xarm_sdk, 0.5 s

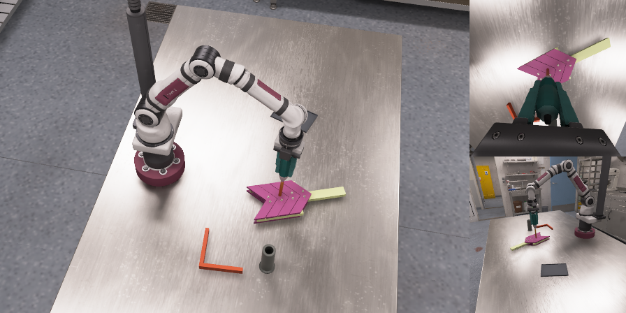R 423 -50 163, -2 -5 -100, 98 -19 -1, 30. Camera 445 -1022 1514, -11 59 -80, 98 19 1
arm.set_servo_cartesian([423.2, -50.3, 162.5, -179.2, 3.0, 79.0])
arm.set_gripper_position(318)

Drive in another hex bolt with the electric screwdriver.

arm.set_servo_cartesian([433.5, -27.4, 159.7, -176.4, 13.1, 79.3])
arm.set_gripper_position(0)
